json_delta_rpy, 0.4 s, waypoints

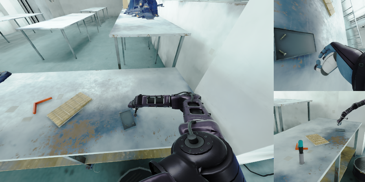R 482 -269 63, -4 -30 -95, 90 40 -16, 2, tips 15 29 90, 15 50 91, 5 37 63, -8 34 55, -18 33 50. Base. Head -34 44. Camera 119 -49 693, 59 -40 -70, -56 -83 0

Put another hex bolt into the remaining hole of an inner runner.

{"arm": {"position": {"x": -56.9, "y": 32.7, "z": -8.4}, "rotation": {"roll": 23.1, "pitch": 10.4, "yaw": 3.8}, "thumb": {"thumb_x": 0.0, "thumb_y": -0.2, "thumb_z": 0.0}, "middle": {"middle_x": 0.0, "middle_y": 0.1, "middle_z": 0.1}, "ring": {"ring_x": 0.0, "ring_y": 0.0, "ring_z": 0.1}, "little": {"little_x": 0.0, "little_y": 0.0, "little_z": 0.1}}, "base": {"forward": 0.1, "left": 0.2, "turn_left": 0.0}}
